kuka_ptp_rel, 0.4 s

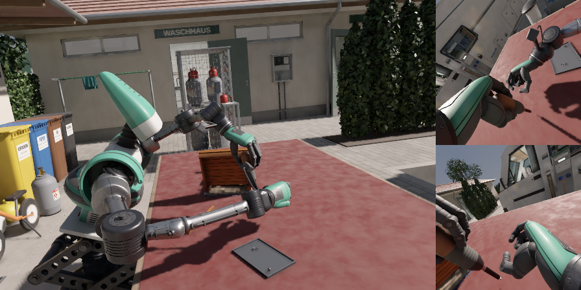R joints 78 78 -56 99 148 -33 -1, 633 -236 92, 4 92 -40, 99 2 15, 12, tips 17 27 106, 17 67 107, 6 43 74, -10 40 66, -21 39 59. L joints 136 0 -84 79 78 -71 42, 566 -196 176, 15 3 -99, -76 65 -10, 25, tips 15 -26 124, 20 -65 125, 4 -67 126, -13 -59 121, -27 -61 109. Torso joints 61. Base. Camera 359 -1144 481, 12 97 -22, 99 -14 -9

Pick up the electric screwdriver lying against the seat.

L: GRIP(10.4)
L: SET_middle({middle_x 0.2, middle_y 0.0, middle_z 1.0})
